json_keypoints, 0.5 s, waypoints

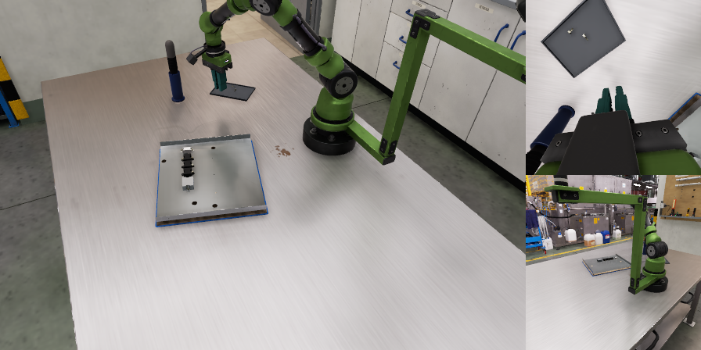R 236 -331 84, -7 -2 -100, -37 93 1, 11. Camera 634 802 752, -33 -66 -67, -90 44 0
{"arm": {"points": [244.8, -329.1, 203.3, 241.8, -345.7, 83.4, 230.3, -316.9, 83.8]}}

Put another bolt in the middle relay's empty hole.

{"arm": {"points": [207.1, -405.8, 183.5, 174.3, -411.4, 67.2, 181.8, -381.3, 67.8]}}
